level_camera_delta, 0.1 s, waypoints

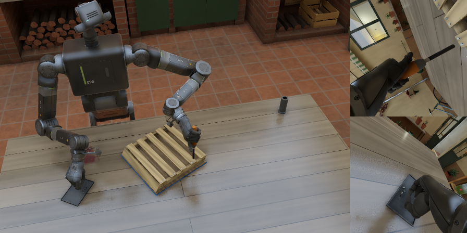R -510 1397 1024, 0 100 -1, -24 -1 -97, 0, tips 17 41 106, 19 52 108, 7 45 63, -10 43 56, -22 42 51. L 87 1194 1120, 93 32 -19, 22 -8 97, 0, tips 65 -96 78, 21 -30 71, 6 -29 60, -11 -27 53, -28 -38 68. Base. Camera 1415, -3 68 73, 100 4 0

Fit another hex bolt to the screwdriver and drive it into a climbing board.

R500500501t501506497i501494497m500500501r500500500l500500500 L505508505500500501500t499501502i500501496m500498499r500499497l500500498 B500500500
